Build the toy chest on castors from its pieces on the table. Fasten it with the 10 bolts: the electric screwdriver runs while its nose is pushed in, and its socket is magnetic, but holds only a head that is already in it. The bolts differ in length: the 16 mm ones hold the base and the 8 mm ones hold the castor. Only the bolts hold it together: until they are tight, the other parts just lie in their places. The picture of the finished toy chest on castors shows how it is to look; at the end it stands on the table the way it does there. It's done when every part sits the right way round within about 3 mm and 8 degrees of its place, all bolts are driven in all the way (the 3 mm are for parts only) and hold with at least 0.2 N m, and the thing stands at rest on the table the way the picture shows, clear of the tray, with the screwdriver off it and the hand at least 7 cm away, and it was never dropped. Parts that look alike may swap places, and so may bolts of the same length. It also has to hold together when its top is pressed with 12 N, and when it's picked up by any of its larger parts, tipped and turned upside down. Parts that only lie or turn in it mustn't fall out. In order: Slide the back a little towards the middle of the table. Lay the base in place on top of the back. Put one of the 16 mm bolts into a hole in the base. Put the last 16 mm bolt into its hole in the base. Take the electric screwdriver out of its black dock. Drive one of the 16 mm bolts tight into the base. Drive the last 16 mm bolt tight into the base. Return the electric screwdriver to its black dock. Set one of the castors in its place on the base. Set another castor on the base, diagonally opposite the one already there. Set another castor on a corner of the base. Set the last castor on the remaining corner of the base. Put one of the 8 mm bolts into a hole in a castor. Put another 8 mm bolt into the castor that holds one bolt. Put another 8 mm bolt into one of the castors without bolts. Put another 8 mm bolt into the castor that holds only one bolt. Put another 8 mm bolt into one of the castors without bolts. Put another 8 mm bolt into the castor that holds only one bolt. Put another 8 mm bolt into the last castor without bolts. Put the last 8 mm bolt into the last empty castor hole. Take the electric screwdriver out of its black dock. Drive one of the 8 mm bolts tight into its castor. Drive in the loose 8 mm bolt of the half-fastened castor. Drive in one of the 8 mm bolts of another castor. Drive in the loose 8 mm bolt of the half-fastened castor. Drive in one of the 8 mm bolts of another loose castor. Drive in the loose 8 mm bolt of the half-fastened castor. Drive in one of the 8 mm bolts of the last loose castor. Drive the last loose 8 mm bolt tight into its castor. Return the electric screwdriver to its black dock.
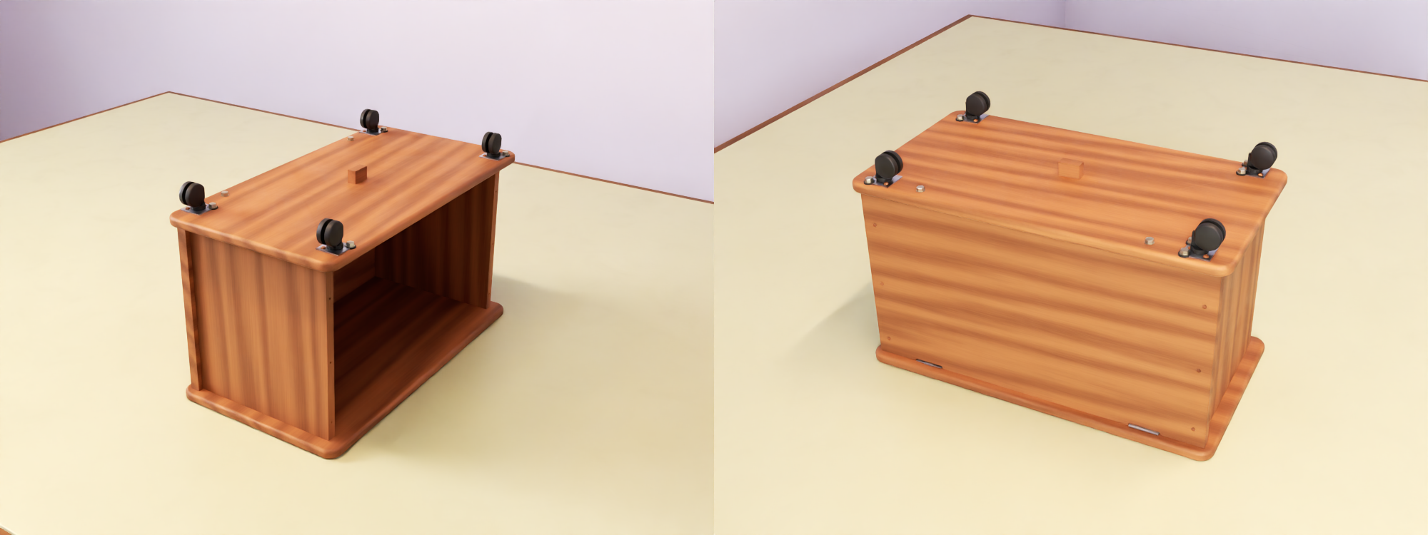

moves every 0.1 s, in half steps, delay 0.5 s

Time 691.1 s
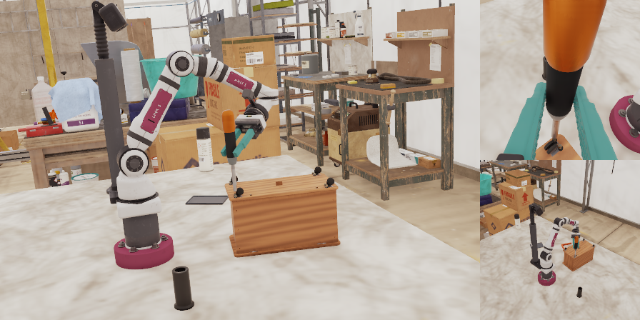C513 R486578603452550428418503557029

hold
hold
hold
hold
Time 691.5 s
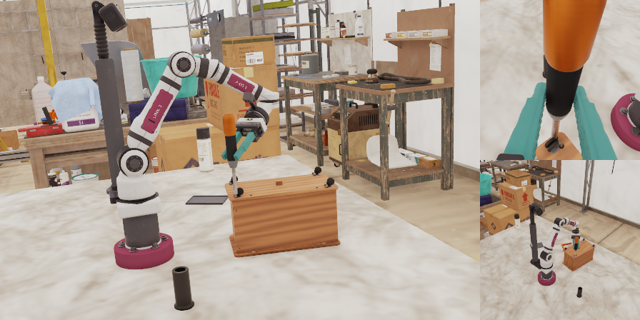C513 R486580603452550428418503557029

hold
hold
hold
hold
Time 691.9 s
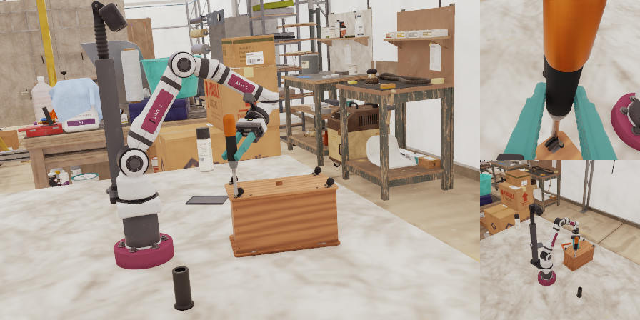C513 R486580603452550428418503557029

R497498499
hold
hold
hold
